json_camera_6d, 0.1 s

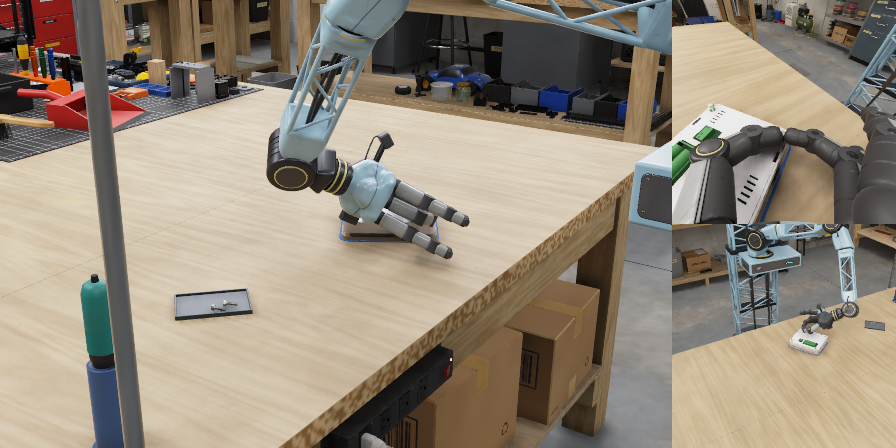R 162 -17 1563, 85 33 42, 30 34 -89, 1, tips 0 -14 158, 30 105 171, 0 10 161, -30 105 171. Camera 602, -1 -93 -36
{"arm": {"position": [0.162, -0.017, 1.563], "rotation": [0.435, -0.880, -0.192, 0.303, 0.344, -0.889], "gripper": 0.001, "thumb": [0.000, -0.014, 0.158], "index": [0.030, 0.105, 0.171], "middle": [0.000, 0.010, 0.161], "ring": [-0.030, 0.105, 0.171]}}

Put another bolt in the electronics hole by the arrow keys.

{"arm": {"position": [0.162, -0.017, 1.563], "rotation": [0.435, -0.880, -0.192, 0.304, 0.344, -0.888], "gripper": 0.000, "thumb": [0.000, -0.011, 0.156], "index": [0.030, 0.105, 0.171], "middle": [0.000, 0.008, 0.159], "ring": [-0.030, 0.106, 0.171]}}
